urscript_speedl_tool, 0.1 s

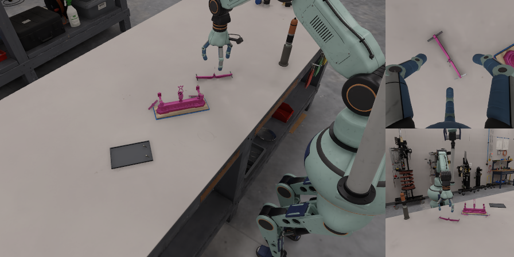R 108 732 1115, 0 100 0, -80 0 -60, 100, tips 0 -58 147, 50 29 147, -50 29 147. Base. Camera 836, 0 73 69, 100 1 0

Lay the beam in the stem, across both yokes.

speedl(in_tool([0.000, 0.000, 0.000, 0.00, 0.00, 0.00]), a=5)
rq_move(101)
set_thumb([0.000, 0.112, 0.000])
set_index([-0.083, -0.052, 0.000])
set_middle([0.083, -0.052, 0.000])
set_base([0.000, 0.000, 0.00])
